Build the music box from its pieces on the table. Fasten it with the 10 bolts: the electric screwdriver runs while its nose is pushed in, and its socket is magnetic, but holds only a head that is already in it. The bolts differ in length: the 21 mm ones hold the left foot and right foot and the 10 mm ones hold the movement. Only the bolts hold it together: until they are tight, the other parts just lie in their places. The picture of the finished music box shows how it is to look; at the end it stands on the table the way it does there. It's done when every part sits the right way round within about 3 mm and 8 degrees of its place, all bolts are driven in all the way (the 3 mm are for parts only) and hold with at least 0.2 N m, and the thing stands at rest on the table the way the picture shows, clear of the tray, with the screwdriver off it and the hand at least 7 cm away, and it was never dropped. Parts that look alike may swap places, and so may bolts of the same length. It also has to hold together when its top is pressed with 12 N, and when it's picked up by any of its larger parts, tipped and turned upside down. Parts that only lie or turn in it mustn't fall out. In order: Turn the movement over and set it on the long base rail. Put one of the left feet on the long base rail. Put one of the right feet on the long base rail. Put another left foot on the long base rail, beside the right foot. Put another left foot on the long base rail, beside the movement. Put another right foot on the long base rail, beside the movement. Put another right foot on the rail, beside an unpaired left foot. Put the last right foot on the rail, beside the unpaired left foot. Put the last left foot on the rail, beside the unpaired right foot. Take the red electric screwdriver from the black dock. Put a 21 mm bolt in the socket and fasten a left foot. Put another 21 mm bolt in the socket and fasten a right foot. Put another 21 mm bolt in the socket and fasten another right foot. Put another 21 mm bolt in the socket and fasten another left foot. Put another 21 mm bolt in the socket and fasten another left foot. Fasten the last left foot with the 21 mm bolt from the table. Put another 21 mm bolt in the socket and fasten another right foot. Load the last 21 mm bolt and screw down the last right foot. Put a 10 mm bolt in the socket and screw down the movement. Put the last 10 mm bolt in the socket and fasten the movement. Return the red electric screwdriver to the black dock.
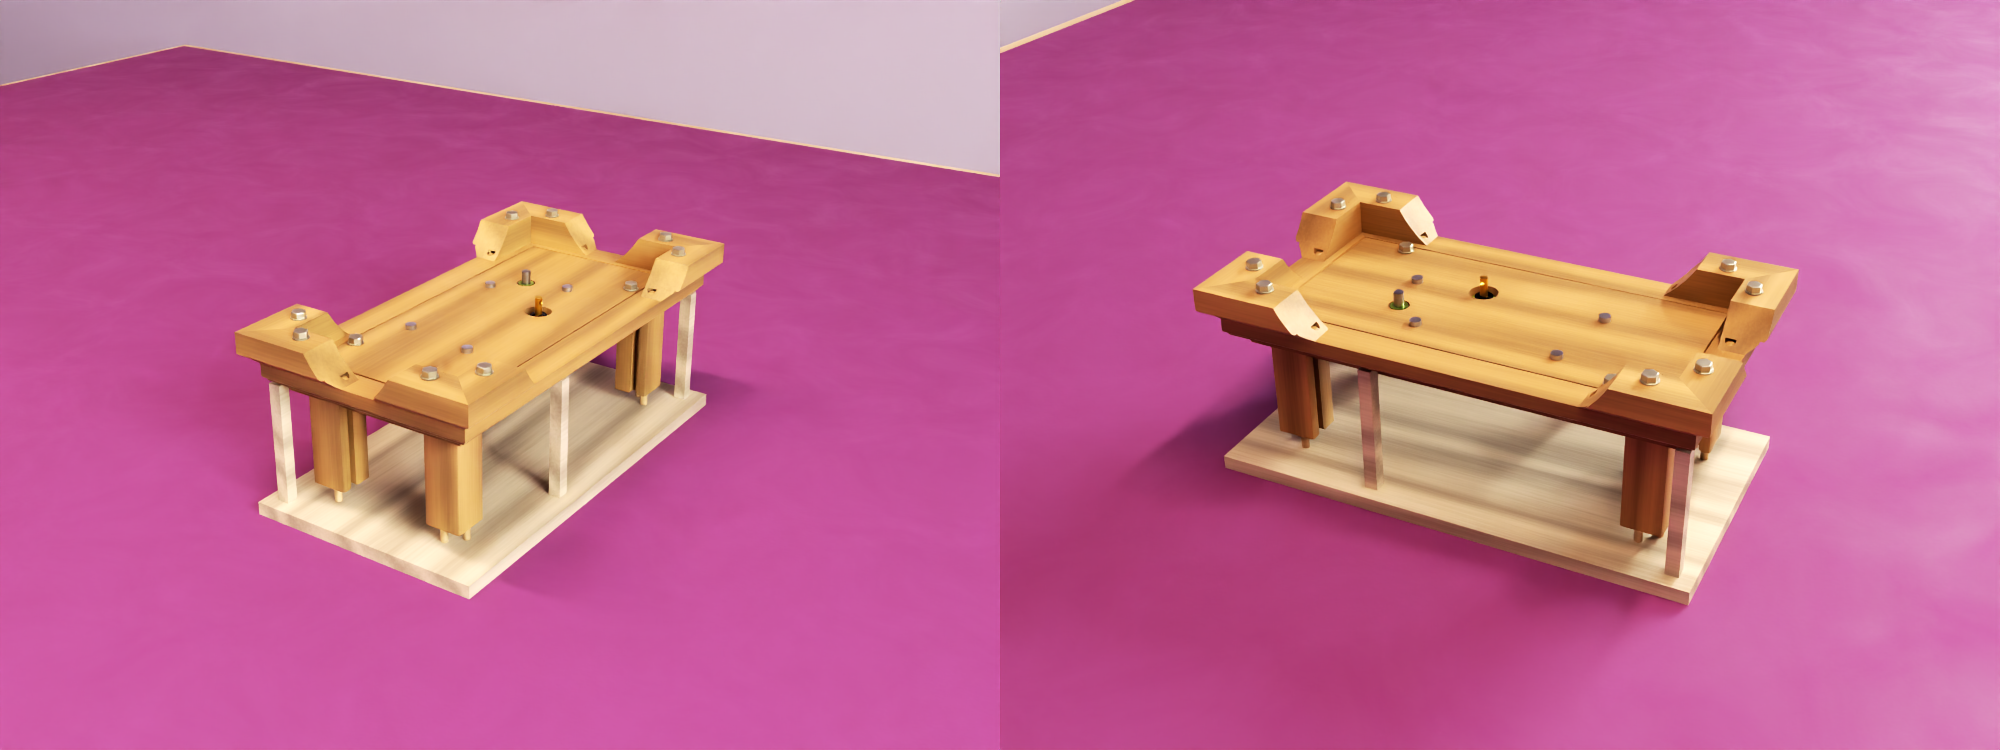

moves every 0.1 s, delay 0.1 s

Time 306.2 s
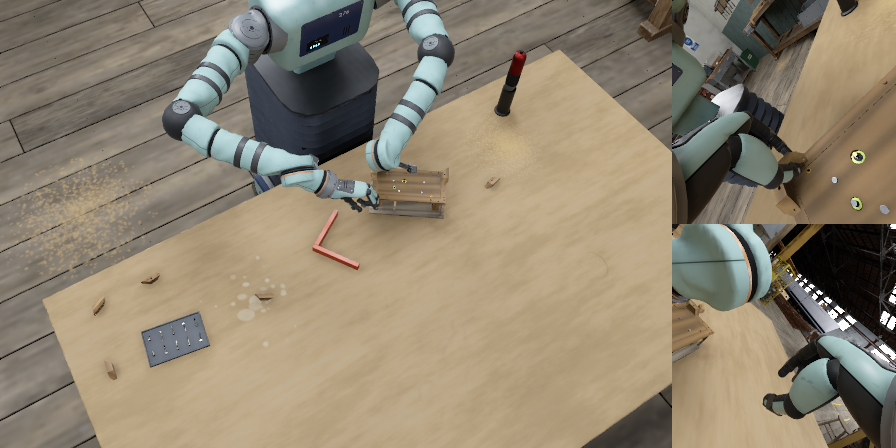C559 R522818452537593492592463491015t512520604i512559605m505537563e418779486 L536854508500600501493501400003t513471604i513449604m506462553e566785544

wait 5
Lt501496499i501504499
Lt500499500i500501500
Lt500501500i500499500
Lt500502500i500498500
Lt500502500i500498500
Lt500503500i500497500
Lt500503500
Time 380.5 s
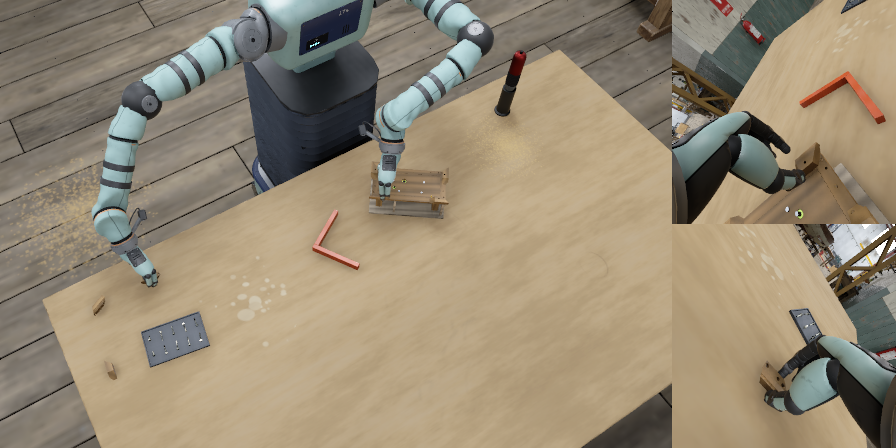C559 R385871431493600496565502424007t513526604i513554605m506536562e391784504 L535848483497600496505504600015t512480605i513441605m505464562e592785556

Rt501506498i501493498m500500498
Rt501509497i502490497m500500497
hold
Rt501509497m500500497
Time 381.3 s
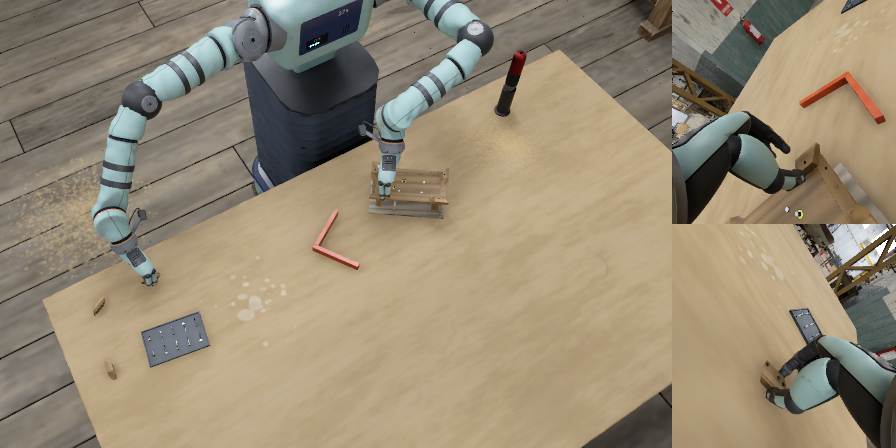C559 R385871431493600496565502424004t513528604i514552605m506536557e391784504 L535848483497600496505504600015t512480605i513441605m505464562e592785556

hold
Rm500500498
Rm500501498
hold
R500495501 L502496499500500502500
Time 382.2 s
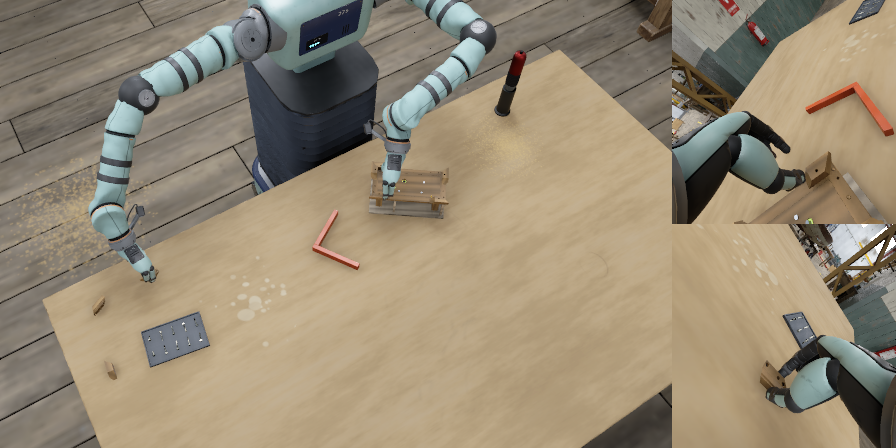C559 R385865432495600498564501423005t513528604i514553605m506537553e391780505 L537844481487599496502505600015t512480605i513441605m505464562e594785558

R515480504508502484500 L508479493498497517500
R522482506508502483500 L508481493498496516500t500501500i500499500
R527483507508502483500 L508482493498496516500
R531484509508502483500 L508483493498496517500
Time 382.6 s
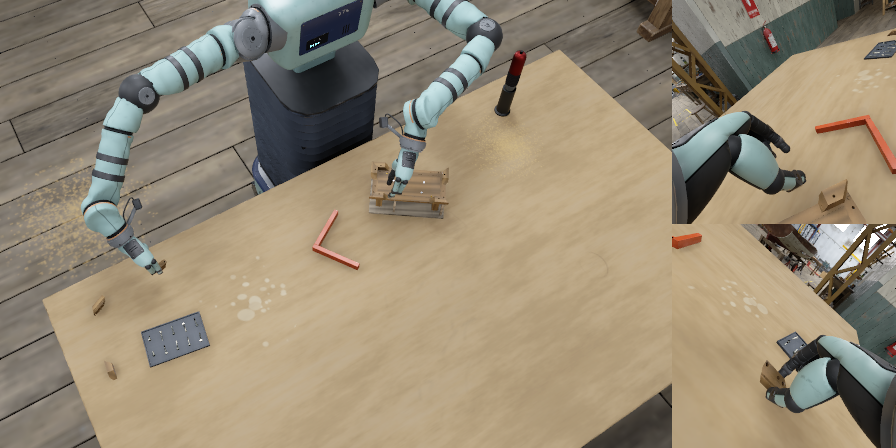C559 R394857433519598509562495421005t513528604i514552605m506537553e391779505 L539836477463593492495507600016t512481605i513440605m505464563e599788562

R534485510508502483500 L507483494497497517500
R536486510508502483500 L508483494497497516500t501501500
R537486509508502483500 L508483494498496517500
R538486509508502483500 L507483494498496517500t500501500
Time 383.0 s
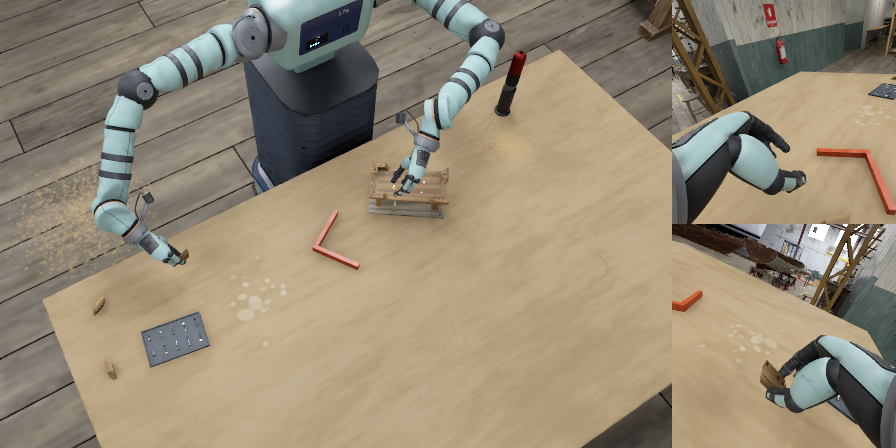C559 R410851437543588519557490418005t513528604i514552605m506537553e390777506 L542828473442580487488507599017t513482605i513440605m505464563e602793566

R539487510508502483500 L506482494498497516500
R541487511508502483500 L507480493498497516500
R544487512508502483500 L507479493498496517500
R546488513508502483500t502509497 L507480493498496515500
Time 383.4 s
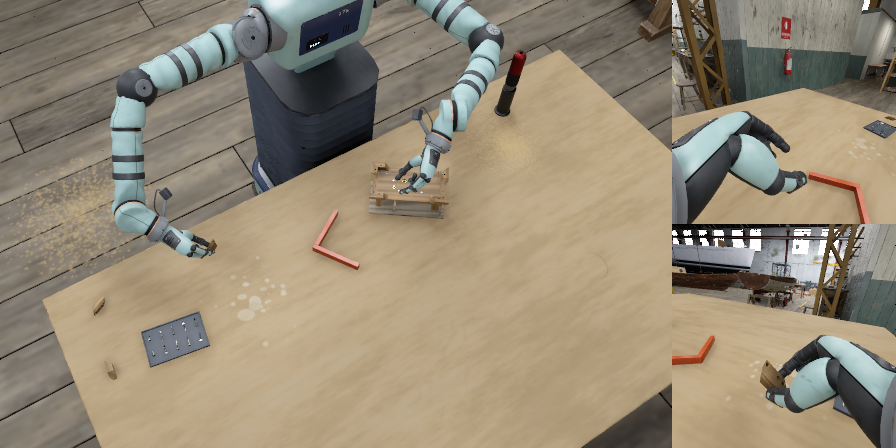C559 R428846441565571527551486415005t513528604i514552605m506537553e390775506 L544820469424563482481506598018t513482605i513440605m505464563e602798568

R546489512508502483500 L506483493498497511500
R546490511508502483500 L504487495498499507500
R549490511508502483500e508507490 L502493499499499504500
R549490511508502484500 Le498504499
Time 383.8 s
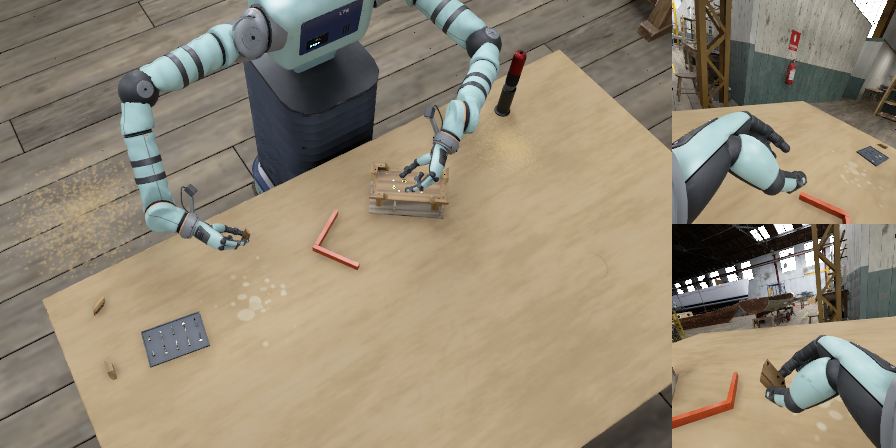C559 R450841446581549532544484412004t514528604i514552605m506537553e391776505 L546813466417551478477504597018t513482605i513440605m505464563e601801568

R548490513508502484500
R549492513508502484500
R549488513507502484500
R548490515507502485500t500508498e514516487
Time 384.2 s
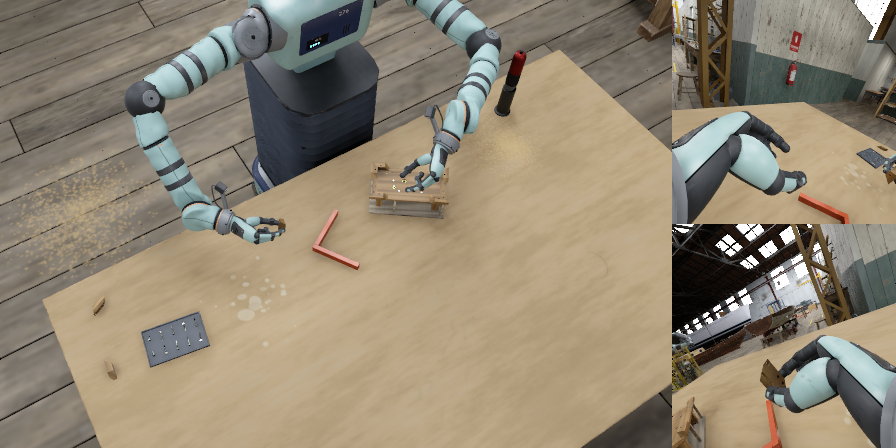C559 R472836450591523534538485409004t514528604i514552605m506537553e394781502 L546813466416550478477504597018t513482605i513440605m505464563e601802568

R548489514507502485500
R549489513507502485500
R551491514507502486500
R551491514506502486500
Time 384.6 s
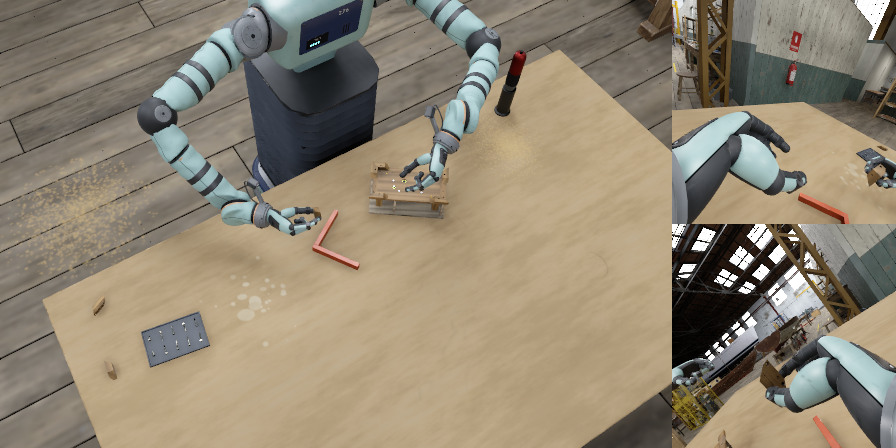C559 R494831456595498533532487406004t513528604i514552605m506537553e400788496 L546813466416550478477504597018t513482605i513440605m505464563e601802568

R550489513506502486500
R550487512506502487500e531527487
R551488511506502488500
R550490511506502488500
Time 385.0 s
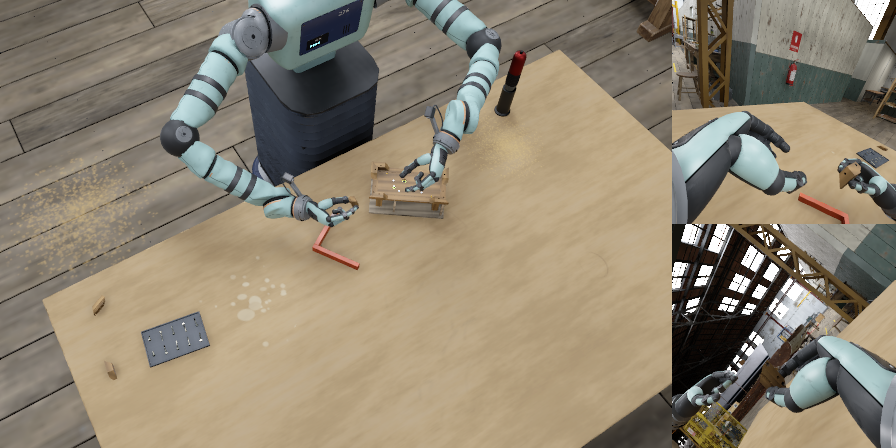C559 R517826460593476529527490404004t513528604i514552605m506537553e411801491 L546813466416550478477504597018t513482605i513440605m505464563e601802568

R546489511506502489500
R539490511505501491500t501509497
R529491509503501493500
R518493506502501496500
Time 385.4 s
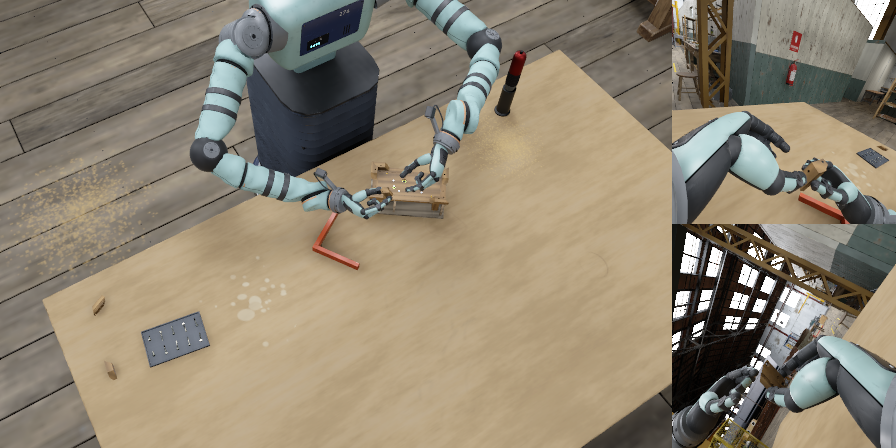C559 R536822464588459525525494403004t513528604i514552605m506537553e426813488 L546813466416550478477504597018t513482605i513440605m505464563e601802568

R508496504
hold
hold
hold
hold
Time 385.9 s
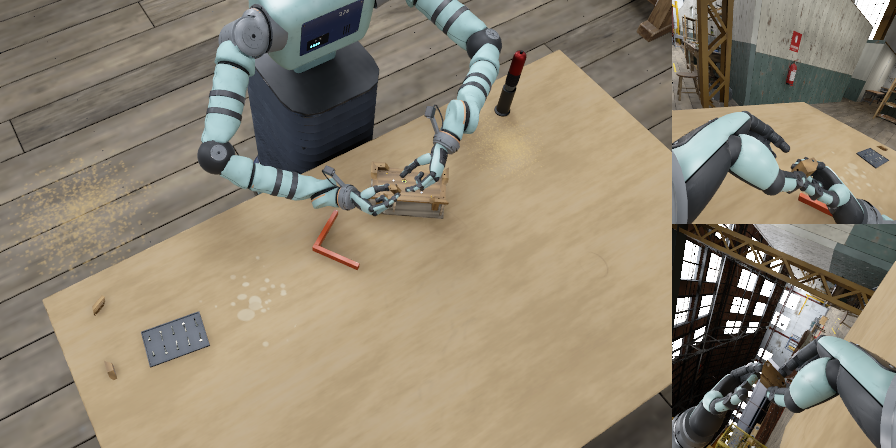C559 R539821465587457524524495403004t513528604i514552605m506537553e431815488 L546813466416550478477504597018t513482605i513440605m505464563e601802568

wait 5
Lt500499500
L496501501499500500500
L492505500497499500500i500501500
L490507500496498501500
L490506500497499501500
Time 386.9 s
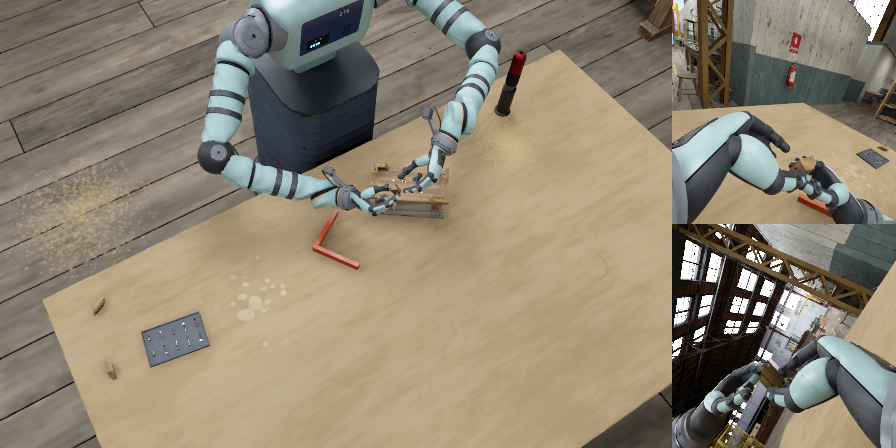C559 R539821465587457524524495403004t513528604i514552605m506537553e431815488 L545815466417550476476506597017t513481605i513440605m505464563e601803568

L490505500
L490504500499500500500
L493502500
hold
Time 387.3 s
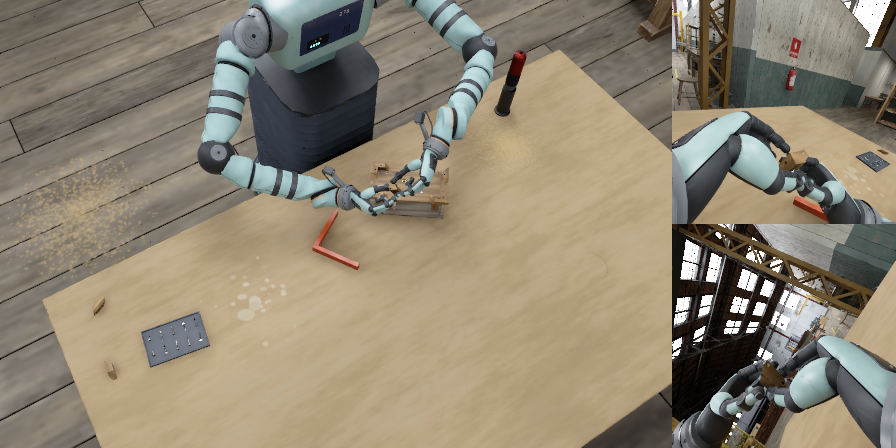C559 R539821465587457524524495403004t513528604i514552605m506537553e431815488 L541818465416548474475509596017t513481605i513440605m505464563e599806567

hold
Lt500496500i500504500
Lt500490500i500510500
L500498502t500497499i500503499
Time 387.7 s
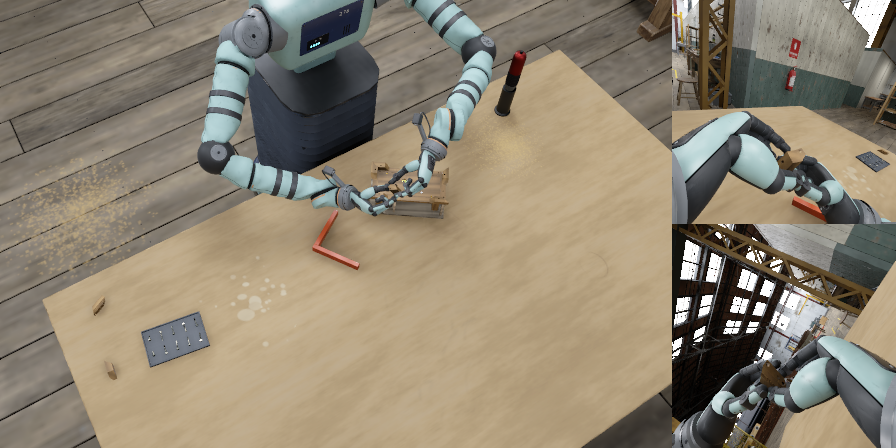C559 R539821465587457524524495403004t513528604i514552605m506537553e431815488 L540818464416548474475509596014t513479605i513442606m505464563e599806567

Lt500493498i501507498m500500498
Lt501489497i502511497m500500497
Lt500488497
Lm500500497
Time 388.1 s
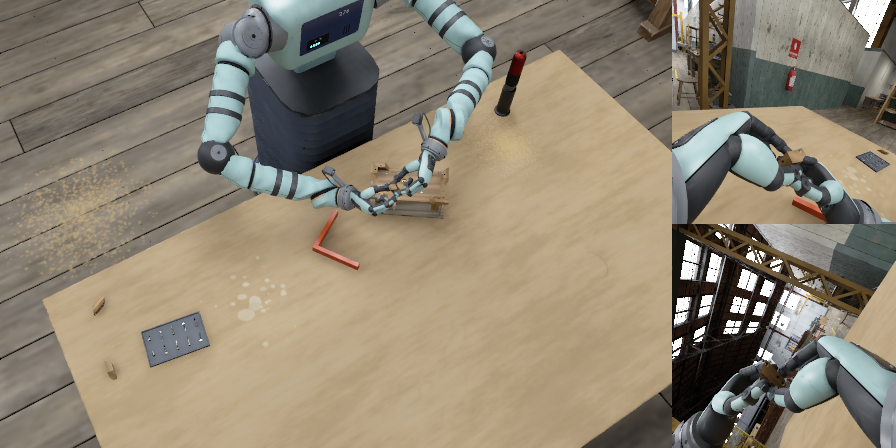C559 R539821465587457524524495403004t513528604i514552605m506537553e431815488 L540818464416548474475509596005t513474604i514449605m506464560e599806567

Li501509497m500500497
hold
Lm500500497
Lt501490497
Lm500500497
hold
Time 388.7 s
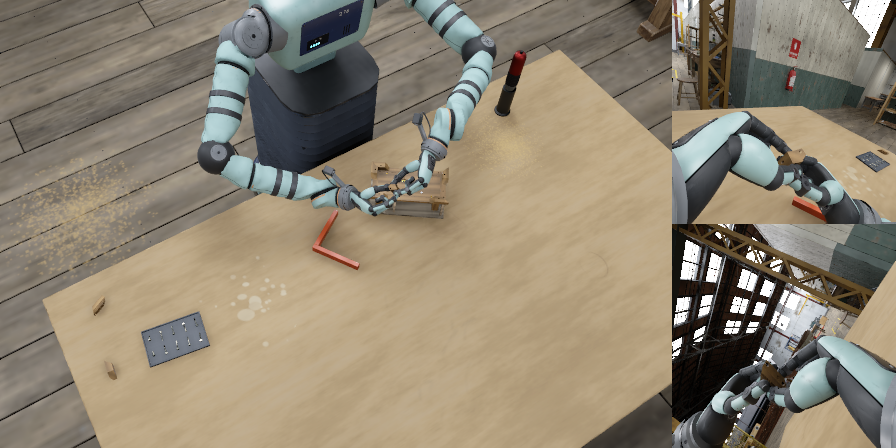C559 R539821465587457524524495403004t513528604i514552605m506537553e431815488 L540818465416548474475509596005t513474604i513449605m506463555e599806567

Rt502508497 Lm500499498
hold
Lm500499499
hold
hold
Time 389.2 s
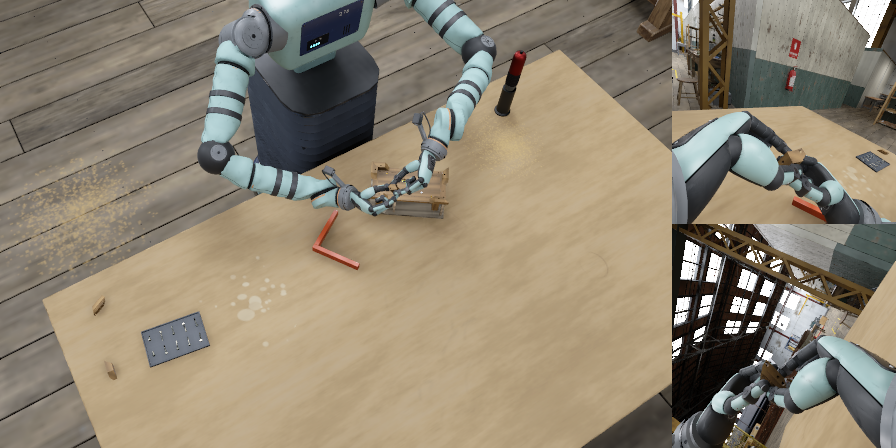C559 R539821465587457524524495403004t514528604i514552605m506537553e431815488 L540818464416548474475509596005t513474604i513449605m506462553e599806567

hold
hold
hold
hold
hold
hold
Rt501508498
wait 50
Li501510497
hold
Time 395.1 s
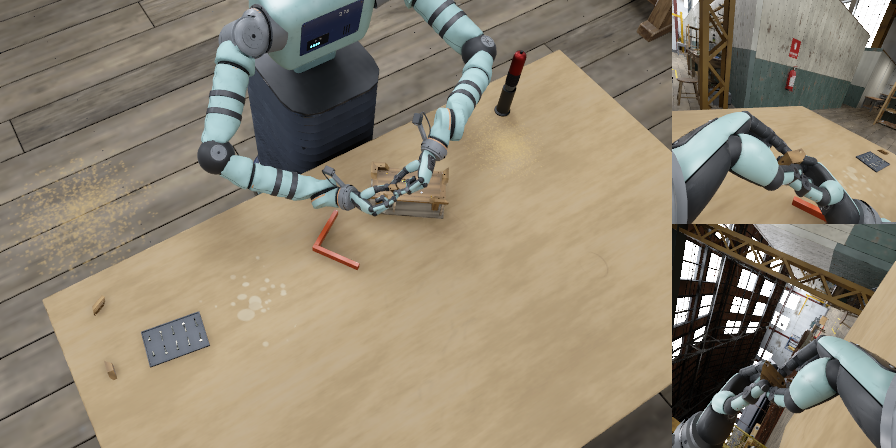C559 R539821465587457524524495403004t514528604i514552605m506537553e431815488 L540818465416548474475509596005t513474604i513449605m506462553e599806567

Lt501491498
hold
hold
hold
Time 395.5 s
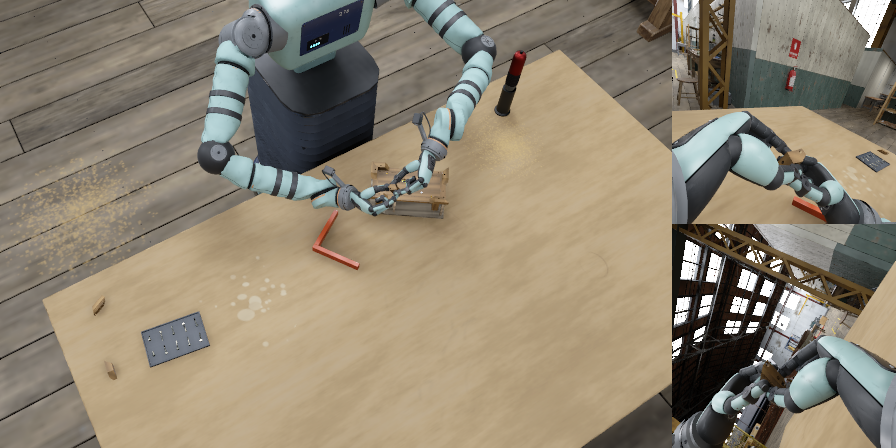C559 R539821465587457524524495403004t514528604i514552605m506537553e431815488 L540818464416548474475509596006t513474604i513449605m506462553e599806567

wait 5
Rt501507498i500492498 Lt500490497
Rt500503499i500497499
Rt500499500i500501500
Rt500499500i501501500
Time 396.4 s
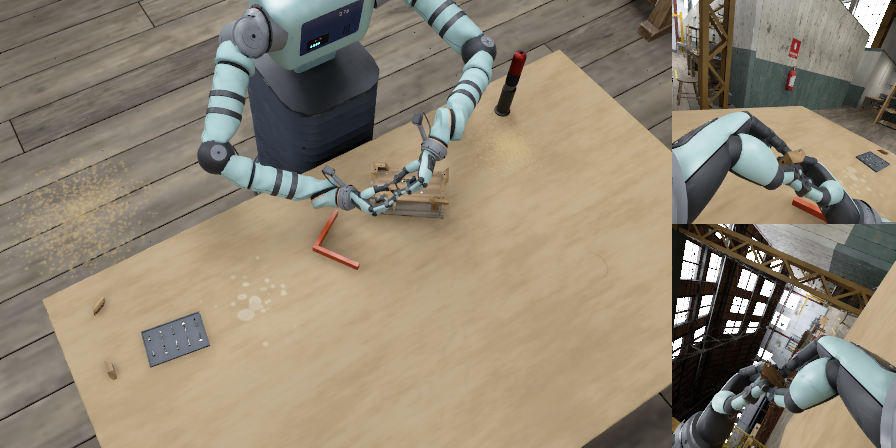C559 R539821465587457524524495403005t513527604i513552605m506537553e431815488 L540818465416548474475509596006t513474604i513449605m506462553e599806567

Rt500498500i500502500
Rt500498500i500502500
Rt500495500i500504500
Rt500495500m500499505
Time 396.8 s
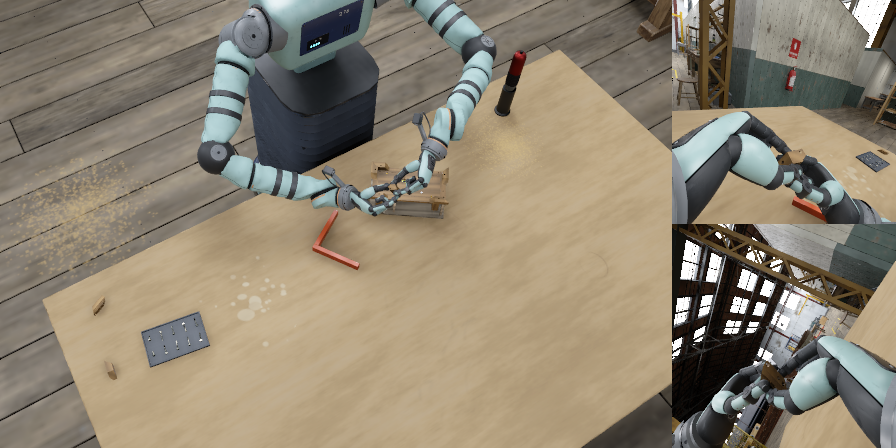C559 R539821465587457524524495403008t513525604i513555605m506537553e431815488 L540818465416548474475509596006t513474604i513449605m506462553e599806567

hold
Rt500497500i499502500m500500505
R499499501m499500505
R495501500m499500505
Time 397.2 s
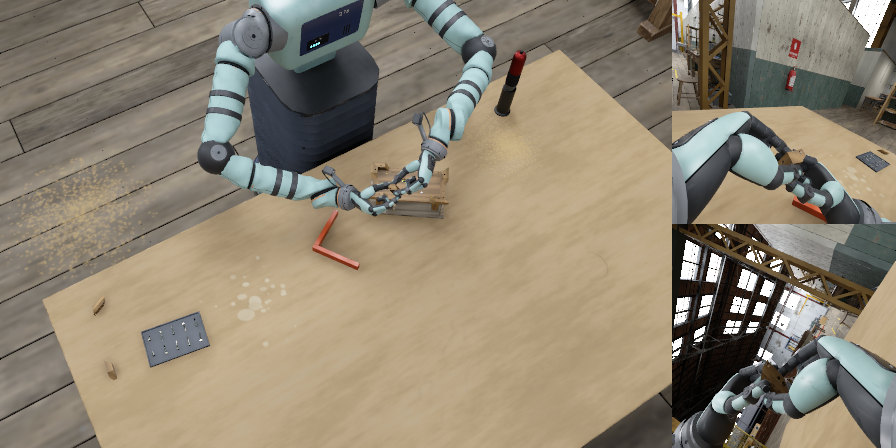C559 R539821465587457524524495403014t513521604i513558605m506536557e431815488 L540818465416548474475509596005t513474604i513449605m506462553e599806567

R491504499m500500503 L500498502
R488505499 L506494504500500498500
R487505499e495498501 L514490508500500496500
R491503500m500500501 L520490514501502492500
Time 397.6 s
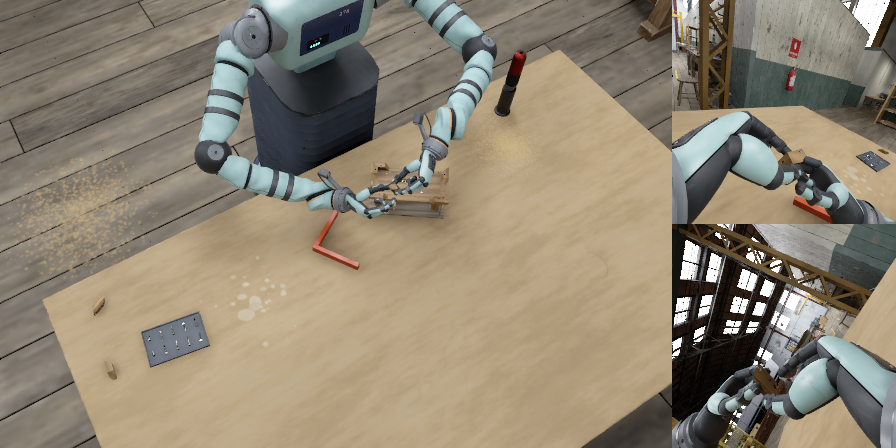C559 R536823464587457524524495403016t513520604i513559605m505536562e428815489 L541817465417549474475509596005t513474604i513449605m506462553e599805567

R497500501 L524492520503504487500
L523497525503504483500
L521502528503504482500
L519507529504505482500
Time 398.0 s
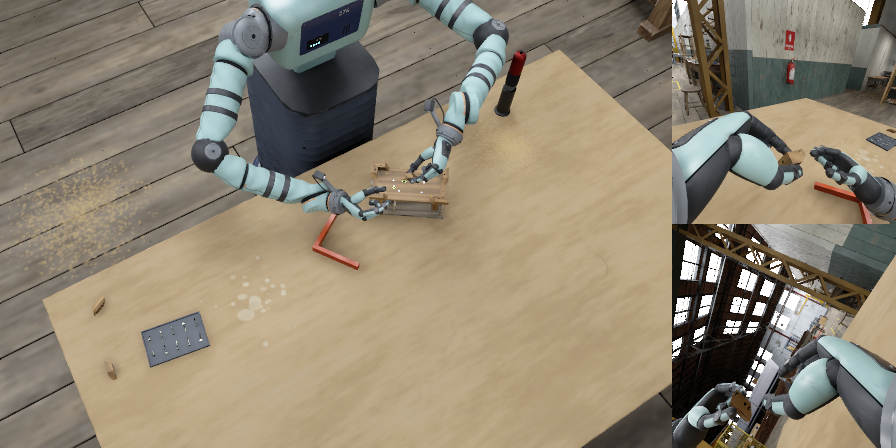C559 R533824464587457524524495403016t513520604i513559605m506536562e427814489 L551815473426564478481511598005t513474604i513449605m506462553e607797573

L518510528504505482500
L516512528504505482500
L514514529504505482500
L513517529503505482500
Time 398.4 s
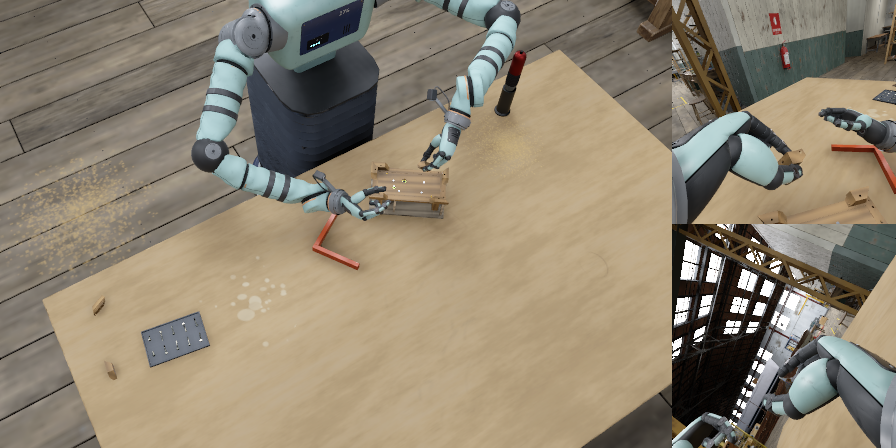C559 R533824464587457524524495403016t513520604i513559605m505536562e427814489 L560821485445583486490510599005t513474604i513449605m506462553e613789581

L512519529503505482500t502491497
L511522528504505482500
L511524526504504482500
L509527523504504483500
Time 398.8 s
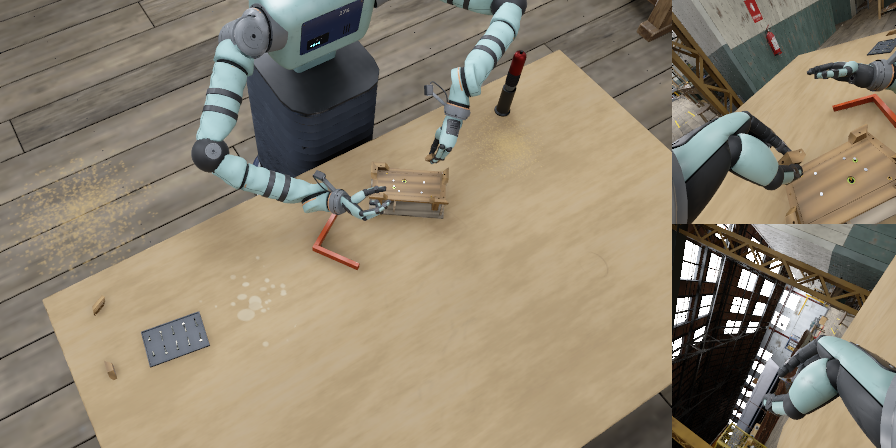C559 R533824464587457524524495403016t513520604i513559605m505536562e427814489 L567830497469595493500507600005t513474604i513449605m506462553e617784588

L506529521504505483500t500491498
L504528515503504485500
L501526509502503489500
L499521504501501493500t501490497
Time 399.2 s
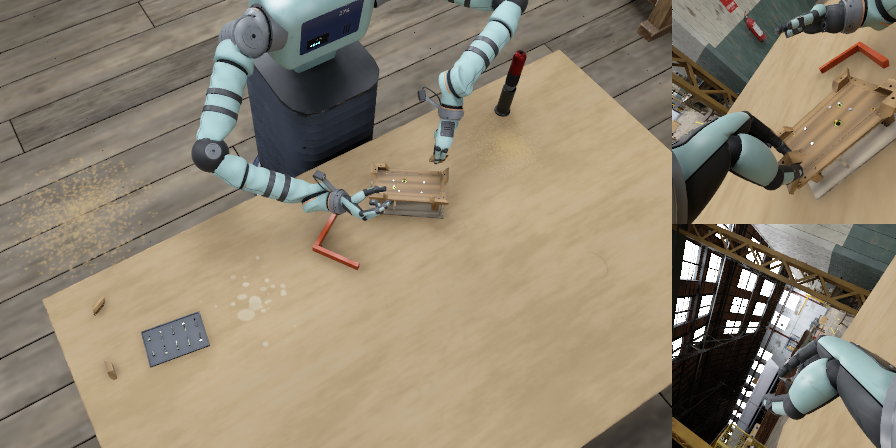C559 R533824464587457524524495403016t513520604i513559605m505536562e427814489 L571843506493600499507502600006t513474604i513449605m506462553e617784589

L498516502501500497500
L499509501
hold
hold
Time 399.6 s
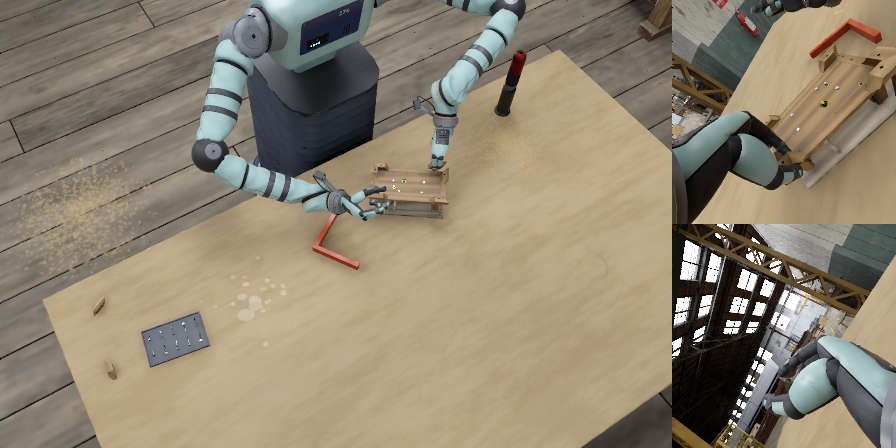C559 R533824464587457524524495403016t513520604i513559605m505536562e427814489 L571851507499600500508500600005t513474604i513449605m506462553e616787587

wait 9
L500499501
L501501500
L501502498499501499500
L501502498
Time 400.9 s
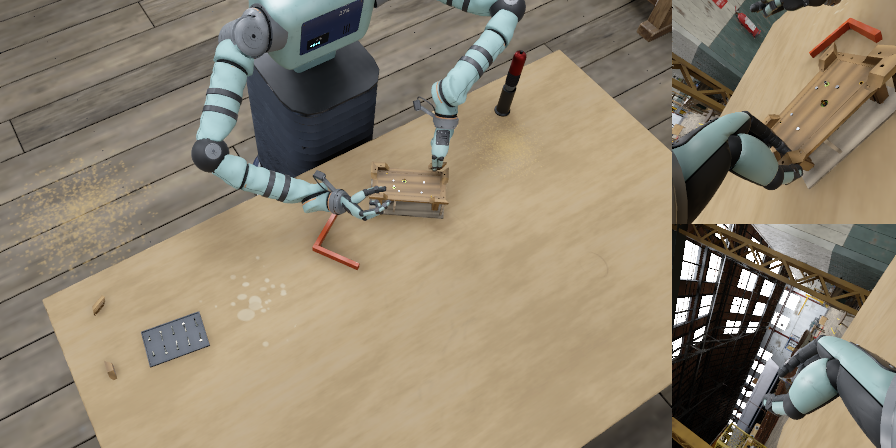C559 R533824464587457524524495403016t513520604i513559605m505536562e427814489 L572851506499600500508500600005t513474604i513449605m506462553e616787587

L502502498499500499500
hold
hold
hold
